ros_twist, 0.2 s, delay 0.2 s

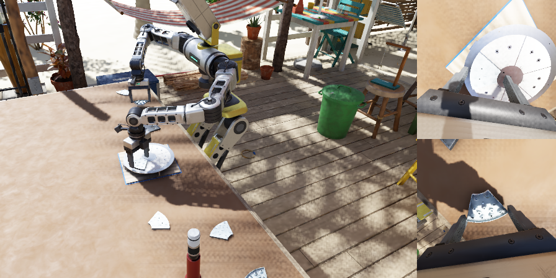R 332 -245 36, -1 10 -100, 93 -36 -4, 89. L 513 311 54, 0 -2 -100, -87 -49 1, 78. Base. Camera 774 1367 873, -41 -73 -55, -88 46 4

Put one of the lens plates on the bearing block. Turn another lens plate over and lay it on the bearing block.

right_twist: {linear: {x: 0.026, y: 0.152, z: 0.088}, angular: {x: 0.98, y: 0.16, z: -0.45}}
right_gripper: {position: 0.080}
left_twist: {linear: {x: -0.048, y: -0.101, z: 0.069}, angular: {x: -0.66, y: -0.10, z: -0.44}}
left_gripper: {position: 0.085}
cmd_vel: {linear: {x: 0.000, y: 0.000}, angular: {z: 0.00}}
